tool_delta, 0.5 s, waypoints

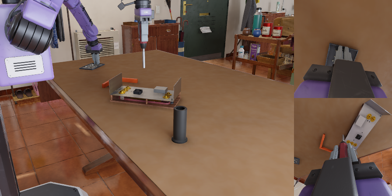R -19 154 1147, 0 100 0, 28 0 -96, 28. L -335 377 1696, 7 97 23, 96 0 -27, 8. Base. Camera 1155, -1 35 94, 100 2 0

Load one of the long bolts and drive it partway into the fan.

R500500500500500500472 L500500500500500500495 B500500500
